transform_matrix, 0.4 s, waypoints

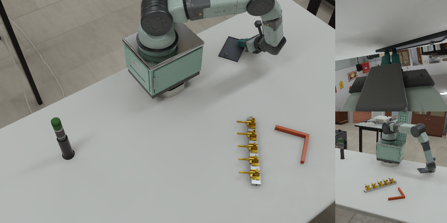R 20 430 21, -82 -1 -57, 1 -100 0, 8. Camera 962 -648 1276, -50 35 -79, 57 82 0
matrix: 0.572 0.009 -0.820 0.020 0.005 -1.000 -0.008 0.430 -0.820 0.000 -0.572 0.021; gripper: 0.008

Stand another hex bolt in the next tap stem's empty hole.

matrix: 0.572 0.000 -0.820 0.032 0.000 -1.000 0.000 0.427 -0.820 0.000 -0.572 0.048; gripper: 0.000
